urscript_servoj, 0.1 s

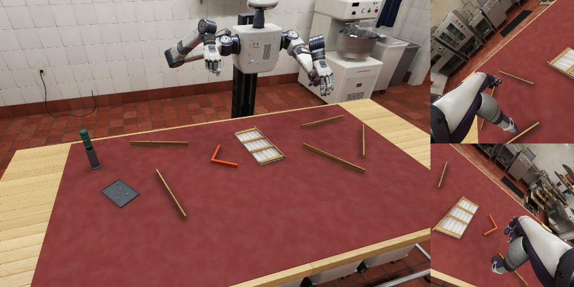R joints 66 77 -28 115 80 -97 31, 466 -396 347, -1 0 -100, 100 -2 -1, 37, tips 16 8 120, 16 76 108, 6 43 75, -10 40 66, -21 39 60. L joints 63 10 -30 96 23 -114 34, 618 95 275, 0 0 -100, -100 0 0, 96, tips 15 12 123, 21 -106 124, 4 -106 125, -13 -107 122, -28 -104 102. Torso joints 625. Base. Camera 1659 -729 833, -78 21 -59, 27 96 0
servoj([1.1560, 1.3470, -0.4906, 2.0072, 1.3993, -1.6909, 0.5467]) # right
rq_move(158) # right
set_thumb([0.016, 0.008, 0.120]) # right
set_index([0.016, 0.076, 0.108]) # right
set_middle([0.006, 0.043, 0.075]) # right
set_ring([-0.010, 0.040, 0.066]) # right
set_little([-0.021, 0.039, 0.060]) # right
servoj([1.1064, 0.1696, -0.5290, 1.6820, 0.3991, -1.9868, 0.5964]) # left
rq_move(0) # left
set_thumb([0.015, 0.012, 0.123]) # left
set_index([0.021, -0.106, 0.124]) # left
set_middle([0.004, -0.106, 0.125]) # left
set_ring([-0.013, -0.107, 0.122]) # left
set_little([-0.028, -0.104, 0.102]) # left
set_torso([0.625])
set_base([0.000, 0.000, 0.0000])

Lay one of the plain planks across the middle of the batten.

servoj([0.9619, 1.5082, -0.4924, 1.9792, 1.4133, -1.4474, 0.4854]) # right
rq_move(192) # right
set_thumb([0.016, 0.018, 0.107]) # right
set_index([0.017, 0.066, 0.107]) # right
set_ring([-0.011, 0.040, 0.067]) # right
set_little([-0.021, 0.039, 0.059]) # right
servoj([1.0970, 0.1719, -0.5317, 1.6849, 0.3962, -1.9801, 0.5975]) # left
set_torso([0.628])
